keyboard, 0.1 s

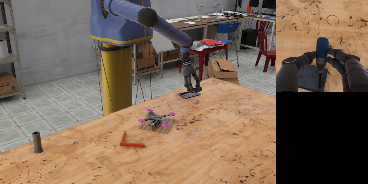R 414 807 2016, 30 89 -34, -75 0 -66, 28, tips 0 -27 176, 15 24 178, -15 24 178. Base. Camera 893, 0 38 93, 100 0 0

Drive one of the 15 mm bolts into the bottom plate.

> a3 s2 e2 x15
